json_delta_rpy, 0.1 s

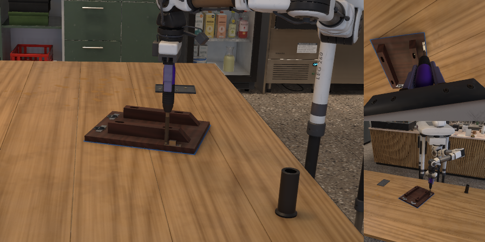R 684 -149 183, 0 -1 -100, 61 79 -1, 31. Base. Camera 1482 1165 591, -51 -80 -31, -85 53 5

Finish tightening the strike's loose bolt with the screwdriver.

{"arm": {"position": {"x": 0.1, "y": 0.0, "z": -2.0}, "grip": 0.00}}
